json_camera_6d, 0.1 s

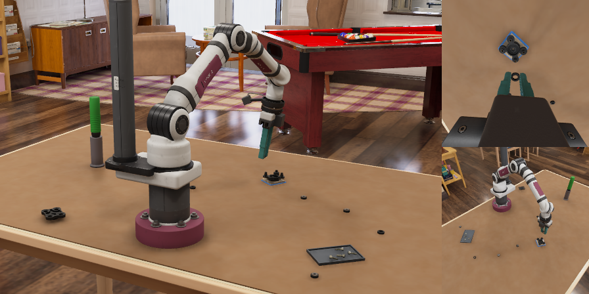R 129 20 2091, -15 93 34, -42 25 -87, 16. Camera 701, 1 -96 -28
{"arm": {"position": [0.129, 0.020, 2.091], "rotation": [0.895, 0.275, -0.351, -0.420, 0.252, -0.872], "gripper": 0.016}}

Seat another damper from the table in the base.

{"arm": {"position": [0.168, 0.036, 2.091], "rotation": [0.878, 0.295, -0.377, -0.451, 0.248, -0.857], "gripper": 0.000}}
